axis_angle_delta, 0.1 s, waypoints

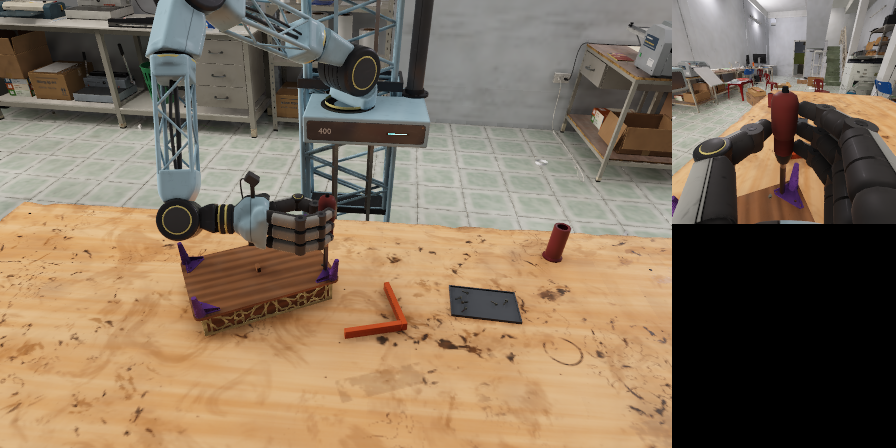R 600 -20 203, -17 98 -4, 98 17 -3, 29, tips 0 -27 175, 30 25 177, 0 26 177, -30 24 178. Camera 1359 60 702, -83 -6 -56, -8 100 2

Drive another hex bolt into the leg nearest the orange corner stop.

position: 0.0 0.0 -0.4; rotation: -0.55 -0.83 0.04 0.5; gripper: 1.5; thumb: 0.0 2.0 -0.7; index: 0.0 -1.2 -0.4; middle: 0.0 -1.1 -0.4; ring: 0.0 -1.0 -0.4
